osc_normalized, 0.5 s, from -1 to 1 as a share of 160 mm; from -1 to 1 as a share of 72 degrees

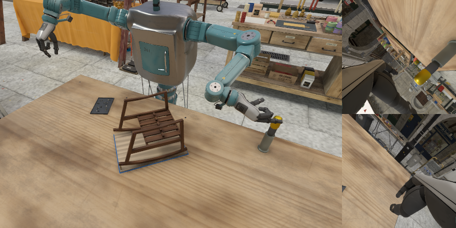R 540 -350 287, 0 0 -100, 100 0 0, 12, tips 15 28 124, 15 66 125, 7 43 74. L 421 671 228, -65 75 -11, -76 -64 10, 71, tips 15 12 123, 15 -103 124, 7 -44 74. Base. Camera 1086 590 678, -68 -34 -65, -46 89 1

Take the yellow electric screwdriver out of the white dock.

[0.000, 0.000, 0.000, 0.000, 0.000, 0.000, 0.76, 0.000, 0.000, 0.000, 0.000, 0.000, 0.000, 0.000, 0.000, 0.000, -0.030, 0.055, -0.391, 0.000, 0.000, 0.000, -0.47, 0.000, 0.000, 0.000, 0.000, 0.000, 0.000, 0.000, 0.000, 0.000, 0.000, 0.000, 0.000]
